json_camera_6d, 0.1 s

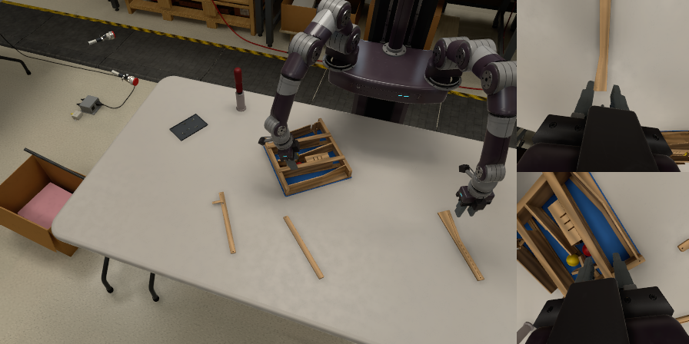R 138 -39 1636, 35 54 76, -11 83 -54, 37. L 701 135 1435, 4 61 79, -100 8 -1, 33. Base. Camera 1372, -4 -62 -78
{"right": {"position": [0.138, -0.039, 1.636], "rotation": [0.931, -0.103, -0.349, -0.111, 0.833, -0.542], "gripper": 0.037}, "left": {"position": [0.701, 0.135, 1.435], "rotation": [0.063, 0.785, -0.616, -0.997, 0.075, -0.006], "gripper": 0.033}, "base": [0.000, 0.000, 0.000]}

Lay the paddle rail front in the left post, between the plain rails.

{"right": {"position": [0.136, -0.023, 1.624], "rotation": [0.851, 0.174, -0.496, -0.413, 0.806, -0.425], "gripper": 0.037}, "left": {"position": [0.701, 0.135, 1.435], "rotation": [0.063, 0.785, -0.616, -0.997, 0.075, -0.006], "gripper": 0.033}, "base": [0.000, 0.000, 0.000]}
